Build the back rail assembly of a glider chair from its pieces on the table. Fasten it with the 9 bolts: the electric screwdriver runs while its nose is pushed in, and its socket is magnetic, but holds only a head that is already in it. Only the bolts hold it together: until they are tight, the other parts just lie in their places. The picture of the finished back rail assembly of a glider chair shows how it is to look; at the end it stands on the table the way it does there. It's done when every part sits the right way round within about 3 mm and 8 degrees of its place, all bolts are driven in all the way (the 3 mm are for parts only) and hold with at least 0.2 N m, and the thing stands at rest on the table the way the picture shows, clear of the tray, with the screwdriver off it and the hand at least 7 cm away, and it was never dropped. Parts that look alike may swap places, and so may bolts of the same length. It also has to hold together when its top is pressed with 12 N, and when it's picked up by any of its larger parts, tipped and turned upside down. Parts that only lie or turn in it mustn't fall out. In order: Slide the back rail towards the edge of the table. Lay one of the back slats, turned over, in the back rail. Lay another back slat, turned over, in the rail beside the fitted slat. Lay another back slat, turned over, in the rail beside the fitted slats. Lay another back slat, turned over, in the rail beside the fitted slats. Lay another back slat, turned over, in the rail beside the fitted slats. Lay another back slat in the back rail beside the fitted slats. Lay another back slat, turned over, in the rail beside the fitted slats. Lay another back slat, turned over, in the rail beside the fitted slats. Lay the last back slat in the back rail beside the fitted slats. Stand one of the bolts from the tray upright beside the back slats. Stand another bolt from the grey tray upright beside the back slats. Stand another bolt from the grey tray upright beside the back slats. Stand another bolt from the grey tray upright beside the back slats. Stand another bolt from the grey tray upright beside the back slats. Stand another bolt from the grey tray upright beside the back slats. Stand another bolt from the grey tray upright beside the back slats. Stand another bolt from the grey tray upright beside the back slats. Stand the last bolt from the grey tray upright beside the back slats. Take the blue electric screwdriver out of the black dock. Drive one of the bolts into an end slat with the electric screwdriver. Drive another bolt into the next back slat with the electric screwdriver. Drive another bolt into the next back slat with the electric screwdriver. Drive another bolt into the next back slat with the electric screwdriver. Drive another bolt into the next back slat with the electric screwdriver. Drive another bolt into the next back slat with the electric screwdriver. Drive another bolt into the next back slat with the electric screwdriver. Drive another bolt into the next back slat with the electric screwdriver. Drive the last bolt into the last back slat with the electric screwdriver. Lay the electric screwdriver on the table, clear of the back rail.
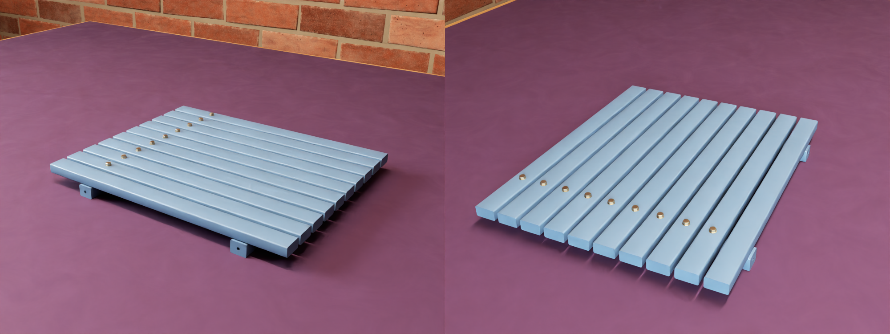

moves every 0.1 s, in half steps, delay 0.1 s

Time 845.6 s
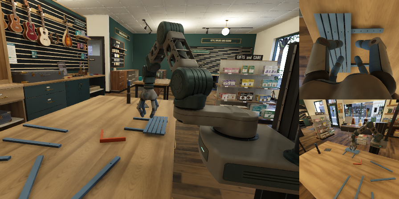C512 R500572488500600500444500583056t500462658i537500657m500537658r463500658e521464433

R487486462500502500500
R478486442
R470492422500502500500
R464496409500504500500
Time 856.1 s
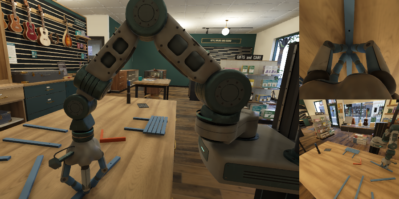C512 R453592360500600501460500591022t500480656i521500656m500521656r480500656e497470358

R501488502
R502476504
R504464514500498500500
R505454526
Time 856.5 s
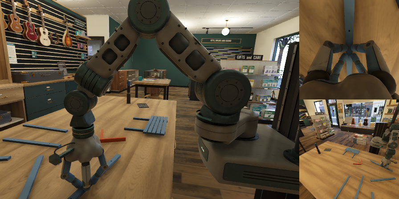C512 R453587361500600500459500591022t500480656i521500656m500521656r480500656e499467359

R507452545
R511454563500498500500
R512464580500496500500
R510476592
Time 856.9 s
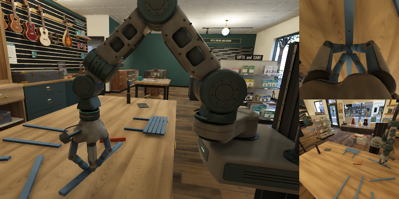C512 R455578374499600500457499590022t500480656i521500656m500521656r480500656e505461366

R512488600501496497500
R511496603502496499500
R511502604500496500500
R512502606500496500500e498508555
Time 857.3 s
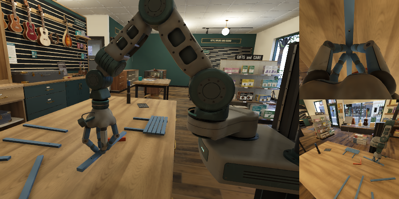C512 R458577395500600500455500589022t500480656i521500656m500521656r480500656e505460378

R514500605
R515496603502498499500
R515496603502496499500
R514500605502496499500
